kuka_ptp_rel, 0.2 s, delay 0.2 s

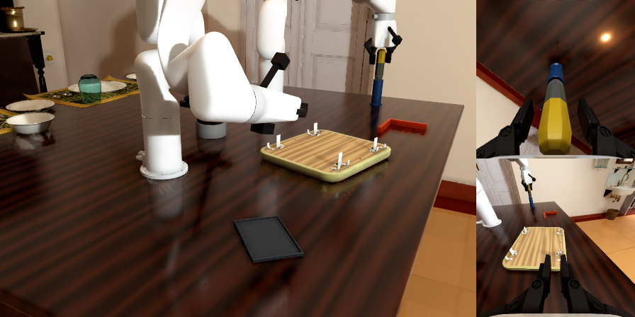R joints -32 0 -4 144 65 91 -146, 415 -310 209, 25 94 -24, 97 -26 0, 14. L joints -20 3 -28 120 2 56 -91, 381 683 190, 1 1 -100, -67 -74 -2, 66. Camera 766 -1201 454, -45 82 -35, 88 48 0

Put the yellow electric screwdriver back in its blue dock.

L: PTP_REL {A1 0.08, A2 -1.15, A3 0.03, A4 -1.41, A5 -0.68, A6 2.42, A7 0.50}
